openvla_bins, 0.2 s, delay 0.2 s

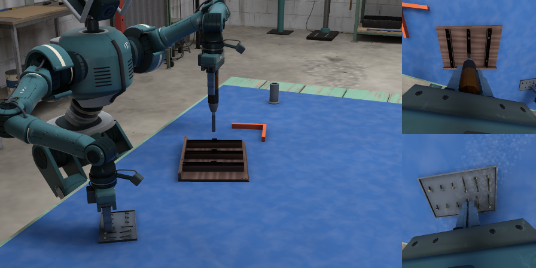R -240 237 1404, 2 93 37, 22 36 -91, 2. L 38 -141 1716, 1 93 37, -28 36 -89, 32. Base. Camera 747, -1 -93 -37

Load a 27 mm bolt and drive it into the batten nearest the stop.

128 127 128 128 128 128 0 126 129 125 126 130 130 0 128 128 128
